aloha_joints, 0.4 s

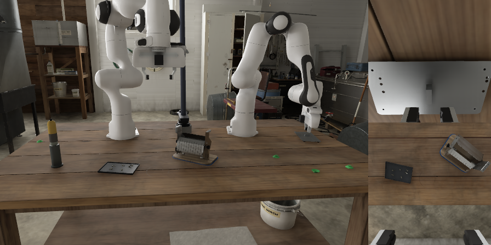R joints 19 -13 7 125 2 68 25, 494 -141 386, -1 0 -100, 0 100 0, 80. L joints -48 13 -20 160 27 10 -18, 160 708 52, 0 -1 -100, 97 -24 0, 24. Camera 1491 -138 473, -96 9 -27, 9 100 1
[-0.835, 0.221, -0.346, 2.786, 0.472, 0.166, -0.306, 0.31, 0.327, -0.223, 0.129, 2.176, 0.031, 1.186, 0.442, 1.00]

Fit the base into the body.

[-0.983, 0.329, -0.166, 2.745, 0.633, 0.081, -0.431, 0.31, 0.327, -0.222, 0.129, 2.175, 0.031, 1.187, 0.442, 1.00]
